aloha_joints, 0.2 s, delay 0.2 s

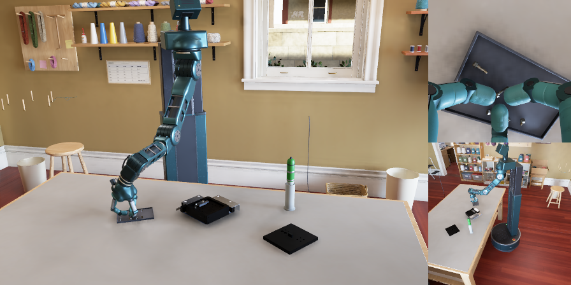R joints 38 35 54 -34 -78 -122, 423 -343 772, -16 11 -98, 9 99 9, 12, tips 0 -14 136, 12 7 136, -12 7 136. Torso joints 668. Base. Camera 1950 -385 1548, -92 25 -30, 27 96 -3
[0.655, 0.616, 0.940, -0.598, -1.363, -2.131, 0.08, 0.000, -0.014, 0.136, 0.012, 0.007, 0.136, -0.012, 0.007, 0.136, 0.668, 0.000, 0.000, 0.000]

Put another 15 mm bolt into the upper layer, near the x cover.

[0.656, 0.625, 0.897, -0.601, -1.341, -2.104, 0.03, 0.000, -0.012, 0.134, 0.009, 0.006, 0.133, -0.009, 0.005, 0.133, 0.668, 0.000, 0.000, 0.000]
